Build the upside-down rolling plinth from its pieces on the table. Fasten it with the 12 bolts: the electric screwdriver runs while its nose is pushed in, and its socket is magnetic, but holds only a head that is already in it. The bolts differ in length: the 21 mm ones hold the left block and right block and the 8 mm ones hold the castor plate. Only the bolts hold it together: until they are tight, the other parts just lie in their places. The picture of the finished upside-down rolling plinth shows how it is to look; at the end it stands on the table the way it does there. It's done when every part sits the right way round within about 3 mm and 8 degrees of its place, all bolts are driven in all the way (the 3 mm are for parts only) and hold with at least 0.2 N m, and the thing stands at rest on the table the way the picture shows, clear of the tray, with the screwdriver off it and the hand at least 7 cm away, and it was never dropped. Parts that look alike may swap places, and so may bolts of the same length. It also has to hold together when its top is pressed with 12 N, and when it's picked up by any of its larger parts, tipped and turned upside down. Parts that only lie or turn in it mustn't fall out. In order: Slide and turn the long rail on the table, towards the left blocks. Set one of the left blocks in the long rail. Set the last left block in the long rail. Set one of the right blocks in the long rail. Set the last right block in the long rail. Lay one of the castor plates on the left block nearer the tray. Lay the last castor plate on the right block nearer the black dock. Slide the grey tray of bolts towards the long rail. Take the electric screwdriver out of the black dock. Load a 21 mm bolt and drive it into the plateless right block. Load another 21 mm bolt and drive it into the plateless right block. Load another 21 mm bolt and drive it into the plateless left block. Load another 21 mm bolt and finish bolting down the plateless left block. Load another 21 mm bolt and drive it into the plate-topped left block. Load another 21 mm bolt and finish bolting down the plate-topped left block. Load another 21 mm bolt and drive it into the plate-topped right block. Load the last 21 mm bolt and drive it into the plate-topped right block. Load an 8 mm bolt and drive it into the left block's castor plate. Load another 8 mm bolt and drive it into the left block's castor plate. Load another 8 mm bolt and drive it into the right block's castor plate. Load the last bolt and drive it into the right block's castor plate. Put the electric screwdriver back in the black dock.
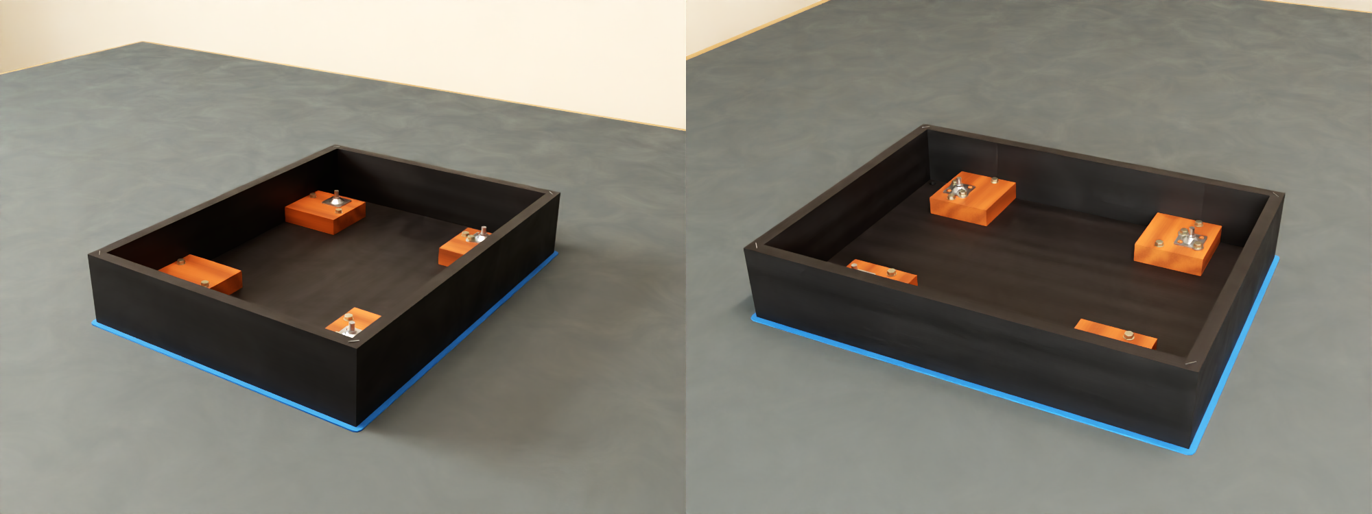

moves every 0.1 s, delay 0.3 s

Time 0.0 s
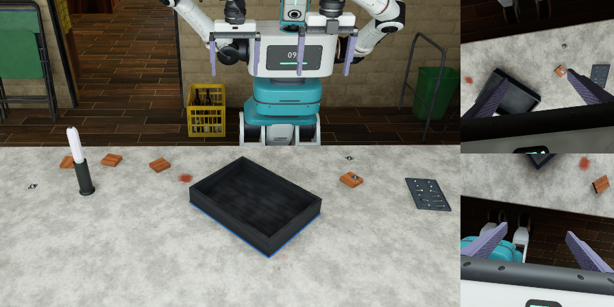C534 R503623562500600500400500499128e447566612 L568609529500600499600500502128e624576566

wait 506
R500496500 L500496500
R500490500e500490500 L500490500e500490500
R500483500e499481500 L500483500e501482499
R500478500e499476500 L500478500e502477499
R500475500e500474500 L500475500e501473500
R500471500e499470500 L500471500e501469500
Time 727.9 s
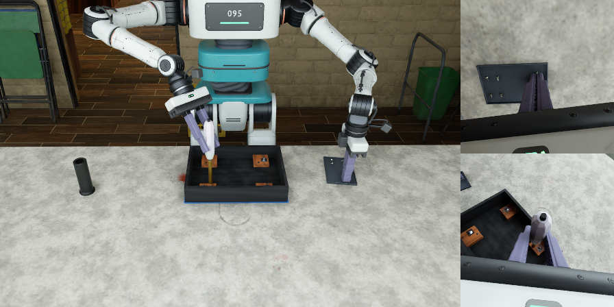C534 R486650489543577453427500432028e396580561 L594689505499600500500500400002e613620577

hold
hold
hold
hold
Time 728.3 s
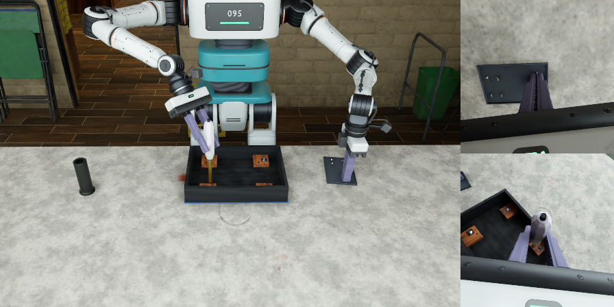C534 R486650489544577453427500432028e395580561 L594689505499600500500500400002e613620577

R499508500
hold
hold
hold
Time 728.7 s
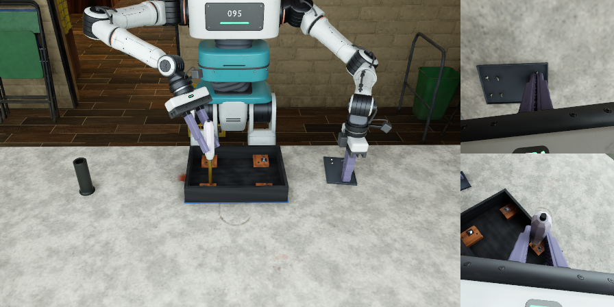C534 R486651489544577453427500432028e395580561 L594689505499600500500500400002e613620577

hold
hold
hold
hold
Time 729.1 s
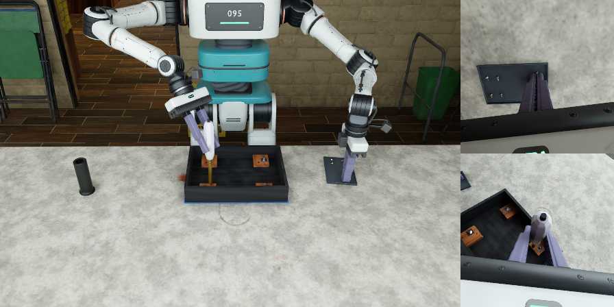C534 R486651489544576453427500432028e395581561 L594689505499600500500500400002e613620577

hold
hold
hold
R499507500
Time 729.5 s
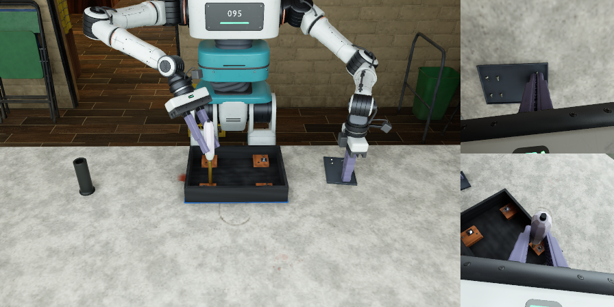C534 R486651489544576453427500432028e395581561 L594689505499600500500500400002e613620577

hold
hold
R499507500
hold
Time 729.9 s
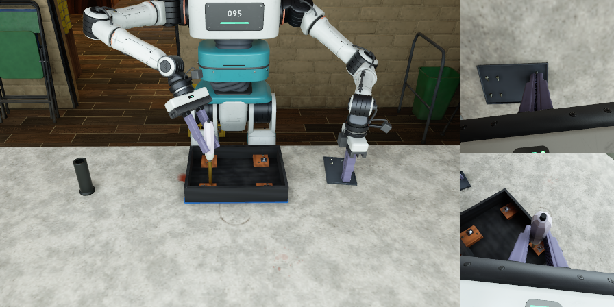C534 R486651489544576453427500432028e395581561 L594689505499600500500500400002e613620577

hold
hold
R500507500
hold
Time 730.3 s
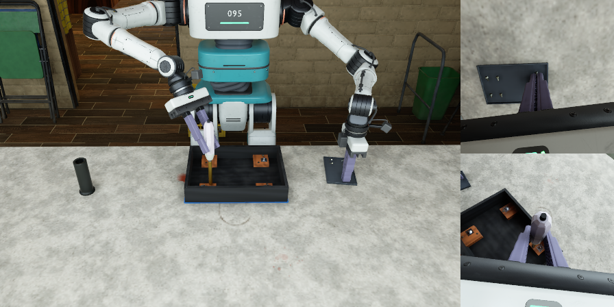C534 R486651489544576453427500432028e395581561 L594689505499600500500500400002e613620577

hold
hold
hold
hold
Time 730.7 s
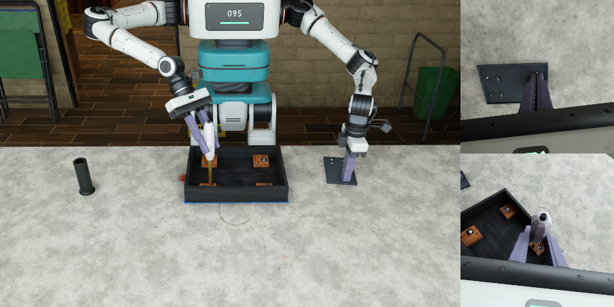C534 R487651489543577453426500432028e396581561 L594689505499600500500500400002e613620577

R499506500
hold
hold
hold
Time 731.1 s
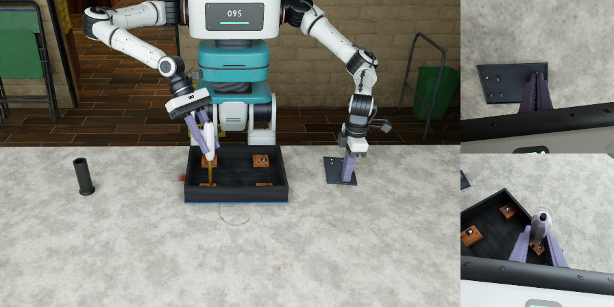C534 R487651489543577453427500432028e396581561 L594689505499600500500500400002e613620577

hold
hold
hold
R499507500
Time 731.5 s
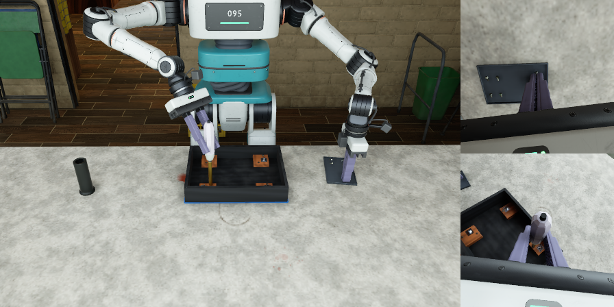C534 R486651489544577453427500432028e396581561 L594689505499600500500500400002e613620577

hold
hold
hold
hold
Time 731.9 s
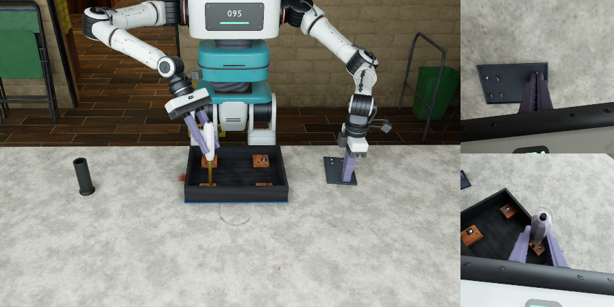C534 R486651489544576453427500432028e395581561 L594689505499600500500500400002e613620577

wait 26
R499506500 L500499499
R499503501 L499492499
R499500501 L498484500500499500500
R499498501 L497486502500494503500
R500497501 L495492502500488506500
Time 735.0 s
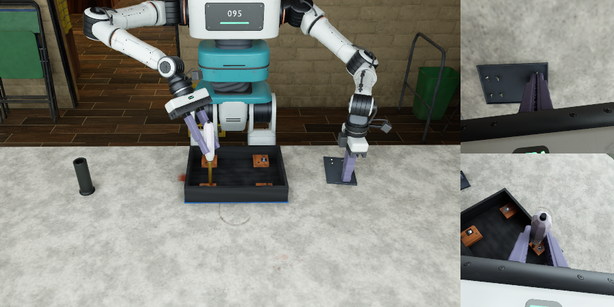C534 R486651489544576453427500432028e395581561 L594689505499600500500500400002e613620577

R500493501e501493500 L494496503500485507500
R501489501 L493497504501484507500
R502484502 L492497504501484508500
R503485502 L492498503501484508500
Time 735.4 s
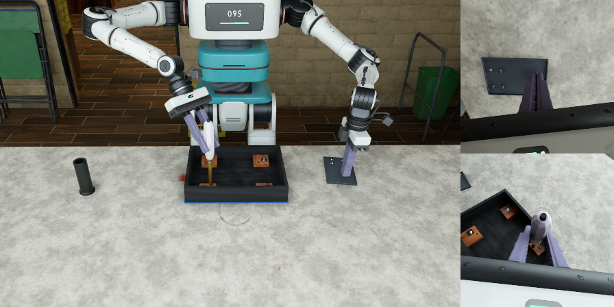C534 R486651489544576452426500432028e395581561 L592684505495600499510500400002e615619578

R503485501 L493499503502483508500
R503485501500499499500 L492498503503483508500e505500506
R506486503500498499500 L492498504503484508500
R509489504500498500500 L492497503503484508500
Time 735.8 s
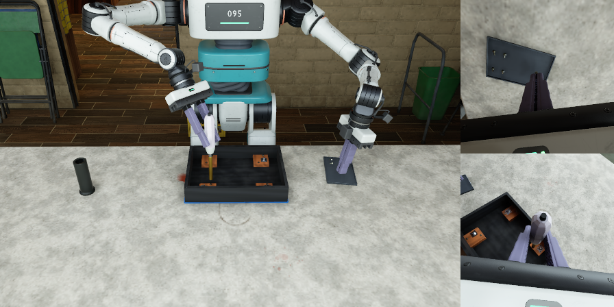C534 R487645490543577453426500432028e395577562 L588683507482598498537504407002e617621581

R513491505500498500500 L493497503504484508500
R515492507500498500500 L493498504504485508500
R515493508500497500500 L493498503504485508500
R515493508500497500500 L492498503505484508500
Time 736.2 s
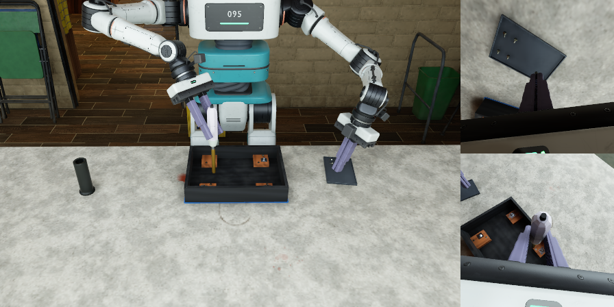C534 R490640491545577454428500431028e396575562 L585682508472596496556513418002e619621583

R516494508500497500500 L492497503506485508500
R517494508500496500500e509493495 L493497503506485508500
R516495508500496500500 L493497504506485509500
R516495508500497500500 L493497504507485509500
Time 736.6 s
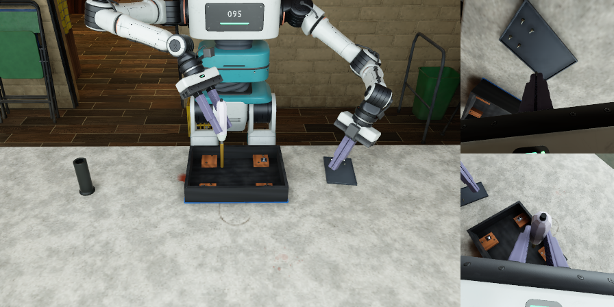C534 R496637494546577456431500428028e399573560 L582681510462592495572526435002e620623586

R517496508500497500500 L493497503507486508500
R517495508500497500500 L493497503508486508500
R516495508500497500500 L492497503508486509500
R516495508500497500500 L492497504508487509500
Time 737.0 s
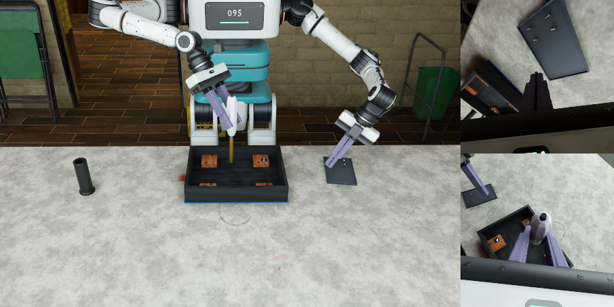C534 R504635498548577459435500424028e403571557 L578679511451587494580542457002e620624589

R516495507500497500500 L493497504509487508500
R516495508500497500500 L493497503510487508500
R516495508500497500500 L493496503510487509500
R516495508500496499500 L493496504510487509500
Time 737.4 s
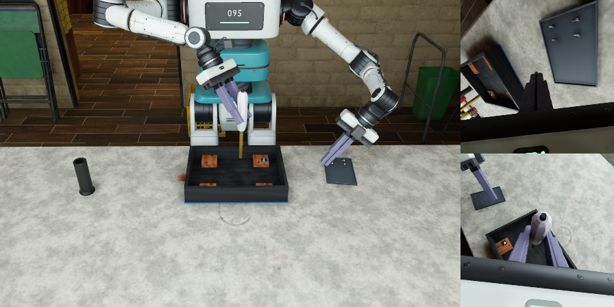C534 R511633502550577461438500421028e408570555 L575678513441581492580556480002e621625592

R516495508500496499500 L493497504510488509500
R517495508500497500500 L493497503510489509500
R517495508499497500500 L493497503511489509500
R516495508499497500500 L493497504511489509500
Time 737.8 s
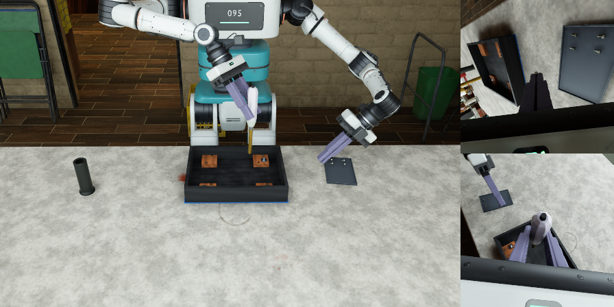C534 R519631505552577464443500418028e412569553 L572676514433574491573568506002e621627594

R516495508500497500500 L493496503512489509500
R516495508500497499500e512495498 L493496503512490509500
R516495508500497499500 L493497503512490509500
R516494508500497500500 L493496503512490509500
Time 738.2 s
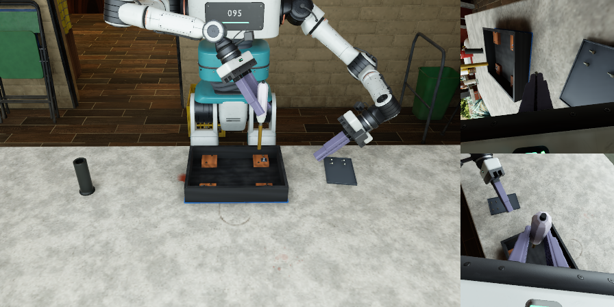C534 R526629509554577466446500416028e417568552 L569675516425565490560574530002e620629596

R516494508500497500500 L493496504513491509500
R517495509500496499500 L493496504514492509500
R516496507 L493496503514492509500
R514496506499497500500 L494496503513492509500
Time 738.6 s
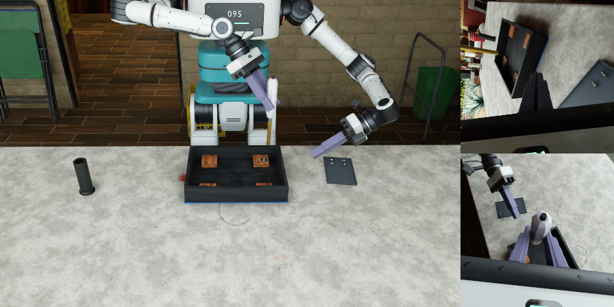C534 R534627513555577469451500413028e424566550 L565673517417555489541573555002e620632598

R514495507499497500500 L494496504513492509500
R514495507500497500500 L494496504514493509500
R513496507 L493496504514494509500
R512496506500498499500 L493496503514494509500
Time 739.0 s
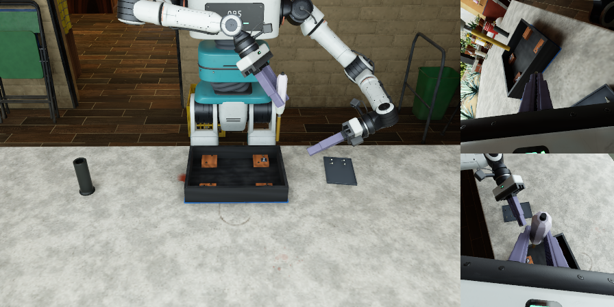C534 R541625516557577471455500411028e428566549 L563671518412546489525565572002e619633599

R510496505500498499500 L493496503515494509500
R508498504500498500500 L494496503515495509500
R507499504 L494496504515495509500e499501502
R507499504500498499500 L494496504515495509500
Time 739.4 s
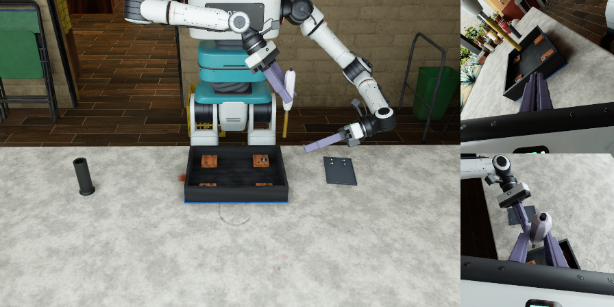C534 R547624519558577473458500409028e432566549 L560669520407536489509550586002e618635601

R506499503 L495496503515496509500
R504499502 L494496503515497510500
R502500501 L494496504514497509500
R501502501 L494496503513498508500
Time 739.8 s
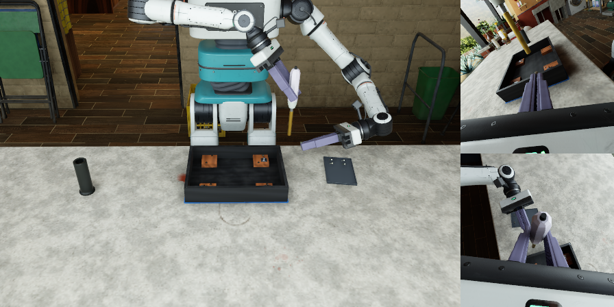C534 R550623520559577475461500408028e435566548 L557667521404525488496529596002e617636602

R501503501 L491496501510499506500
R501503501 L487498500507499504500
R500502500 L486499500
R499501500 L489500499
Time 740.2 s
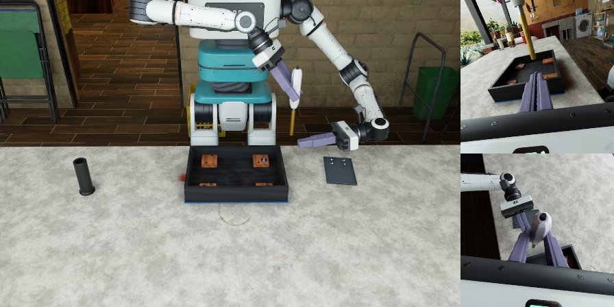C534 R551624521560576475461501408028e436566548 L555666522402514489489506599002e615638603

R499501500 L492500499500500500500
L495500499
R500501501 L498500500
hold
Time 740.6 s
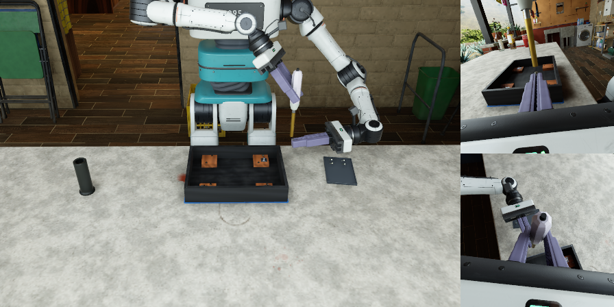C534 R551625521560576475461501408028e436567548 L550665522401511489488499599002e614640603

R500500500
hold
hold
hold
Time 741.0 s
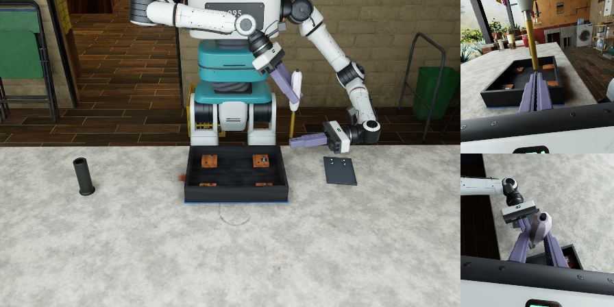C534 R551626521560576475461501408028e436567548 L548665522401511489488499599002e613640603

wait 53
R500501500
R500502500
R500502500
R500502500
R500502500
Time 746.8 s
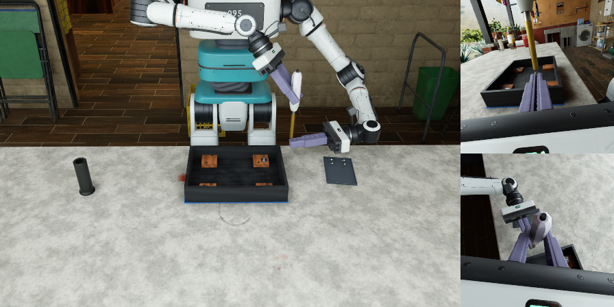C534 R551626521560576475461501408028e436567548 L548665522401511489488499599002e614640603

R500502500
R500502501
R499501501
R499501500500503500500 L500499500500496500500
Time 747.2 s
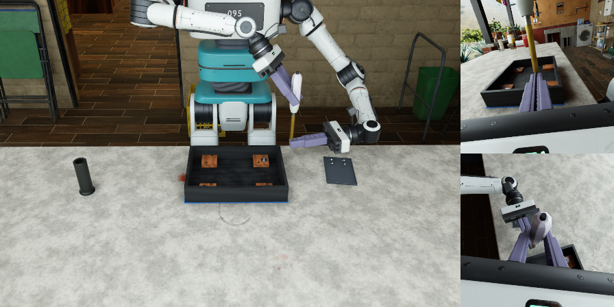C534 R552627521560576475461501408028e436568548 L548665522401511489488499599002e614640603

R499500499500507500500 L500499499500492501500
R500500500499511501500 L500498499499489501500
R499500499500514501500 L500498500500486500500
R499500499500516500500 L500498500500484500500
